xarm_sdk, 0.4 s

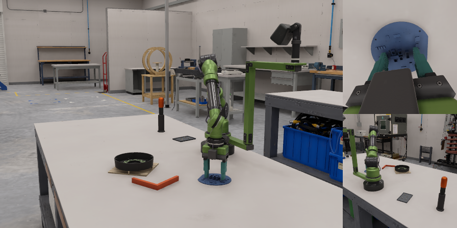R 218 347 20, 0 0 -100, 67 -74 0, 58. Camera 932 1552 513, -39 -90 -17, -92 40 0
arm.set_servo_cartesian([217.8, 347.1, 19.8, 179.9, 0.2, 42.3])
arm.set_gripper_position(522)

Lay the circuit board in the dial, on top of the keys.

arm.set_servo_cartesian([217.7, 347.1, 19.6, 179.8, -0.1, 42.3])
arm.set_gripper_position(305)
